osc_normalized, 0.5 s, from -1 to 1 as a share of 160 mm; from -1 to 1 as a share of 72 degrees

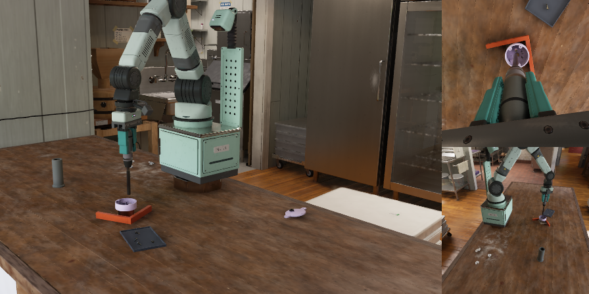R 397 127 233, 0 0 -100, 91 41 0, 31. Camera 1214 1442 597, -66 -71 -23, -74 68 1

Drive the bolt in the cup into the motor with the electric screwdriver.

[-0.005, 0.021, -0.094, -0.002, -0.001, 0.011, 1.00]
